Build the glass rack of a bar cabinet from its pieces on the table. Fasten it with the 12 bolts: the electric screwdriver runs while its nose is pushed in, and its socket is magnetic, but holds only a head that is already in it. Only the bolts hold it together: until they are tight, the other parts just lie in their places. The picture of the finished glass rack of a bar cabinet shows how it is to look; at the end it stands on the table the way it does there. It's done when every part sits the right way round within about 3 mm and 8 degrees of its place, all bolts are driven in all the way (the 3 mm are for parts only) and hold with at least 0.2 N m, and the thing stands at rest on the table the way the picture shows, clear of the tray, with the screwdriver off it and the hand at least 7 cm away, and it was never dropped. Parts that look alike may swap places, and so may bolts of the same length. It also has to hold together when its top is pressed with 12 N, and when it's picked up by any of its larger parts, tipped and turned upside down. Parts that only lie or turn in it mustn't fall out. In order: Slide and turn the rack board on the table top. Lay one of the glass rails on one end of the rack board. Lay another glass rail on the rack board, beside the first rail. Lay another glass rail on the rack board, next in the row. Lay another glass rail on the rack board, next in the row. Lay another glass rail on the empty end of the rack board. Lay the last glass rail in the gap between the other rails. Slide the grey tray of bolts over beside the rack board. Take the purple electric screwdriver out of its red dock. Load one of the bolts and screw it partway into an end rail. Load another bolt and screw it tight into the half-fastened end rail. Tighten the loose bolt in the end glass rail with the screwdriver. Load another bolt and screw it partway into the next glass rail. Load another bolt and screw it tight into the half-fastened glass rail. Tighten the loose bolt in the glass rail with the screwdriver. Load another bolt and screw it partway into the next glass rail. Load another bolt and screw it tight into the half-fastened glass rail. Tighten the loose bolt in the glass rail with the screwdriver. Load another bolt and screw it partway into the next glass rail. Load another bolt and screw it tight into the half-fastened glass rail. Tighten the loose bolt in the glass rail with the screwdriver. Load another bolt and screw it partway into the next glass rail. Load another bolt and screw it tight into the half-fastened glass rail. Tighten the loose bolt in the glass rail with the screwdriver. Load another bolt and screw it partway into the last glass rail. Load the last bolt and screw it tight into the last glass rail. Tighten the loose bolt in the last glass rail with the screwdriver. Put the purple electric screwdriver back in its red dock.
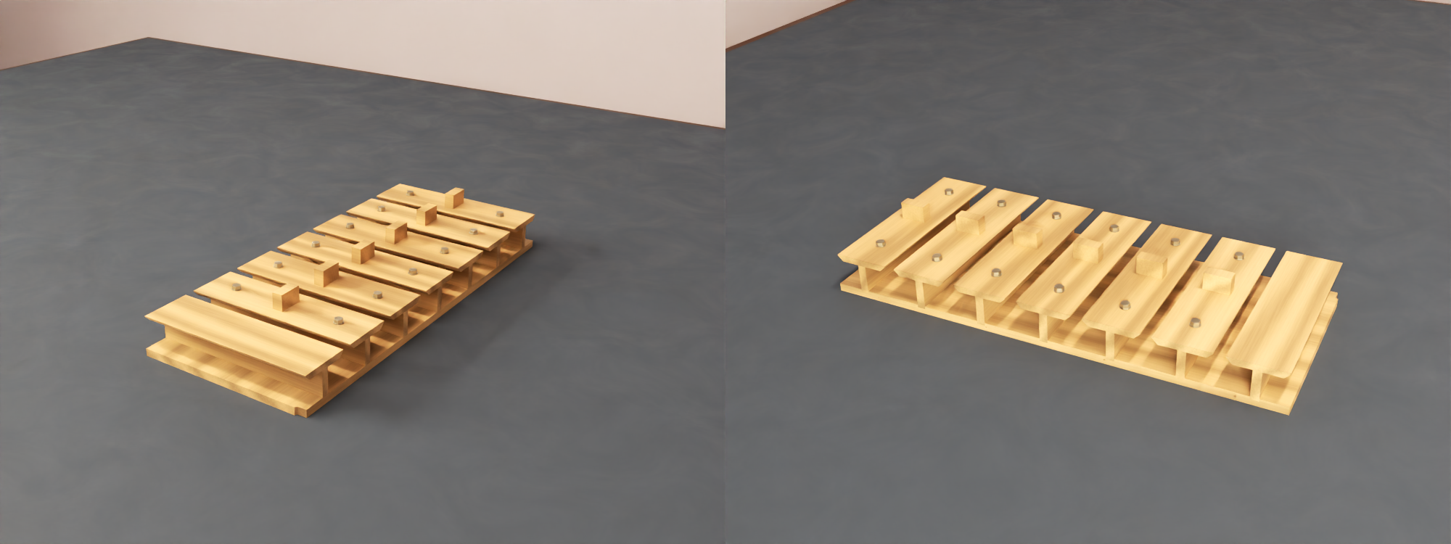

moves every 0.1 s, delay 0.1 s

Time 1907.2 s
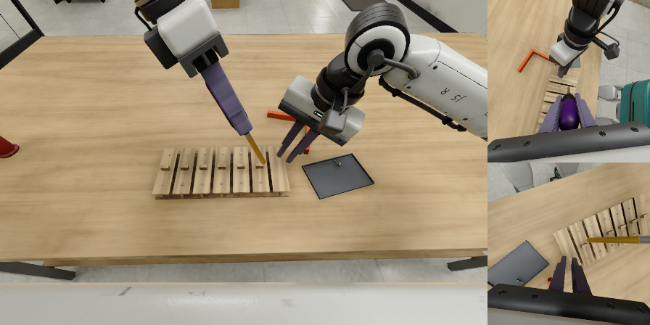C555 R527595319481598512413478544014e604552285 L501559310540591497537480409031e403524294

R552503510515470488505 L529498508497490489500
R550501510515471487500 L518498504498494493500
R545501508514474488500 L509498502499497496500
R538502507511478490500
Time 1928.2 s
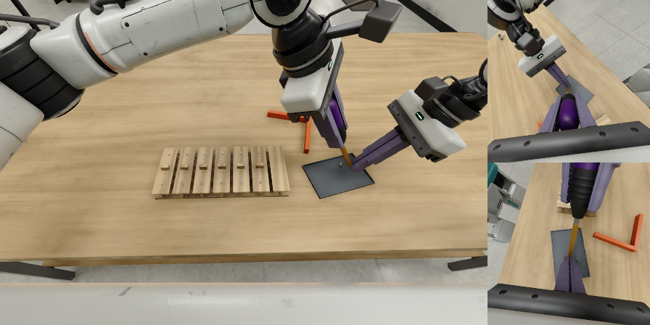C555 R564600312460592498500502600000e630548250 L545571313554584502461527412031e435533303

L501500500501501499500
R500500500 L501500500494490500500
L501500500489482500500
L500499500487480500500
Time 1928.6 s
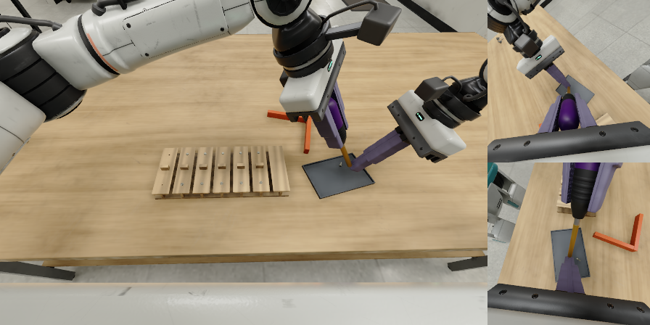C555 R564600312460592499500502600000e630548250 L545571313554584502465524410031e435534303

L500499500486479499500
L500500500486479499500
L500499500487479500500
L500499500487479500500
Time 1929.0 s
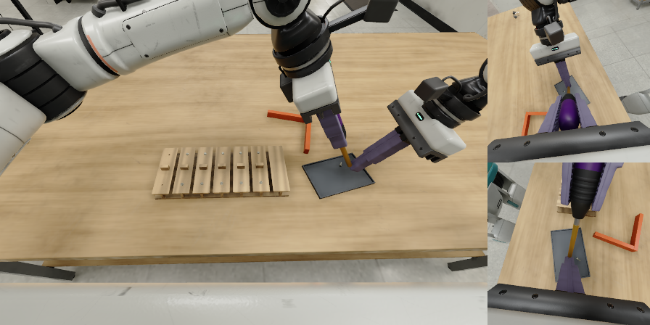C555 R564600312460592499500502600000e630548250 L545571313554584501495504400031e435534303

L500500500487480500500
L500500500486480500500
L500500500486479500500
L500499499487479500500
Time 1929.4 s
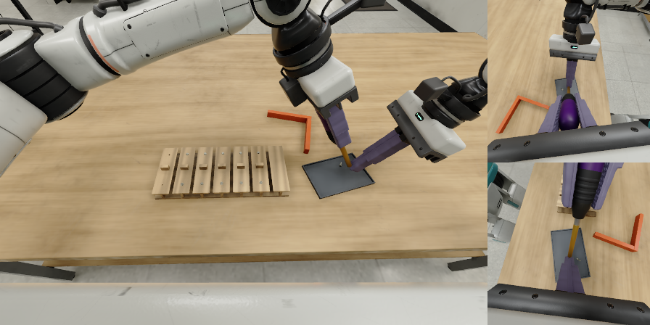C555 R564600312460592498500502600000e630548250 L545572313553585500530481406031e436534303

L500499500488482500500
L500500500493489500500
L500500500
hold
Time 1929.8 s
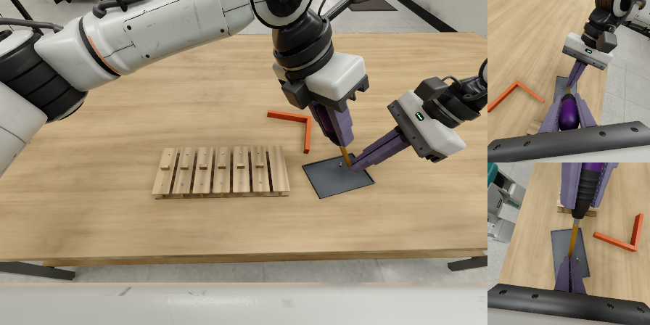C555 R564600312460592498500502600000e630548250 L545572313553585500546471416031e435534303

hold
L500499500500500500500e521554495
L500499500
hold
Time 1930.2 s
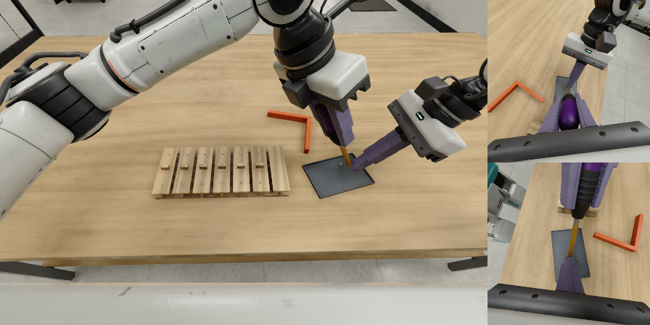C555 R564600312460592498500502600000e630548250 L545571313553585500546471416031e439543302

hold
hold
hold
hold
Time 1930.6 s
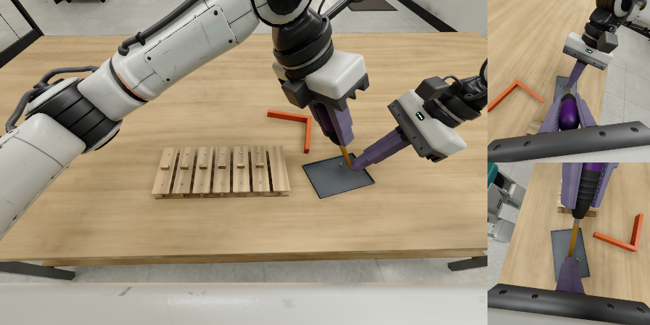C555 R564600312460592498500502600000e630548250 L545571313553585500546471416031e441547301

hold
hold
hold
hold
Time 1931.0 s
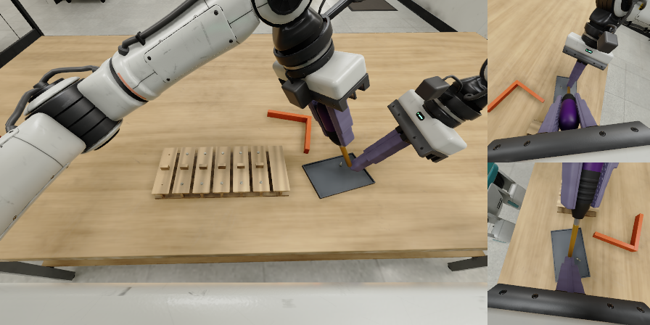C555 R564600312460592498500502600000e630548250 L545571313553585500546471416031e441547301

R500501500500501500514
R500501500500501500511
R500500500500500500500
hold
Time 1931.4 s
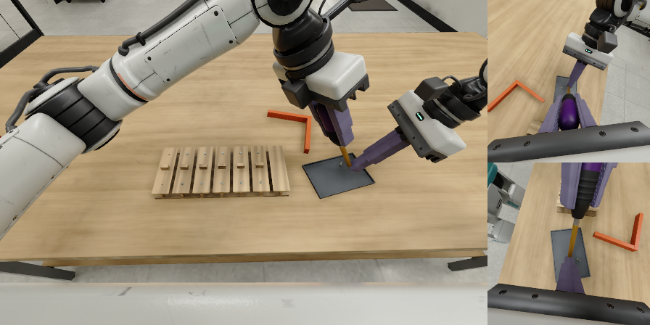C555 R564600312460592499501502600008e630548250 L545571313553585499545471416031e441547302

hold
hold
hold
L498497500
L495493500
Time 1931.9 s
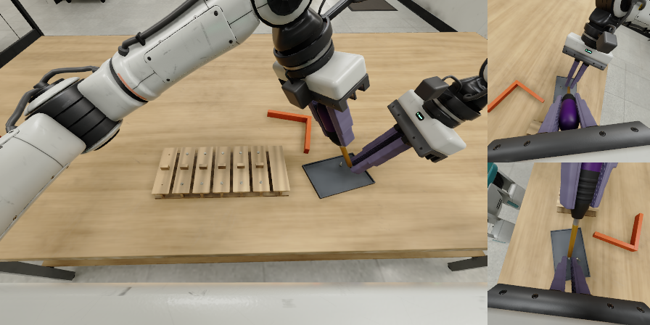C555 R564600312460592499500502600011e630548250 L545571313553585500545471416031e441547301

R499499499 L489486500
R498497499 L483481499501501501500
R493490500 L473481497502503503500
R486484500 L464484496502505505500
